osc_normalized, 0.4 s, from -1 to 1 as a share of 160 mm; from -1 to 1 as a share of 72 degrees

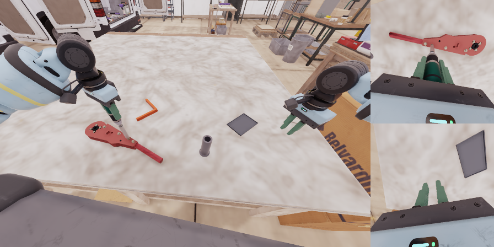R 553 -319 153, 0 1 -100, 85 53 0, 19. L 475 330 197, 0 0 -100, 36 93 0, 30. Base. Head 10 49. Camera 200 13 520, 64 11 -76, 17 -99 0

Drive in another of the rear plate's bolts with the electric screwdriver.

[0.000, 0.000, 0.000, 0.000, 0.000, 0.000, 0.65, -0.002, -0.005, -0.009, 0.000, 0.000, 0.000, 1.00, 0.000, 0.000, 0.000, 0.000, 0.000]
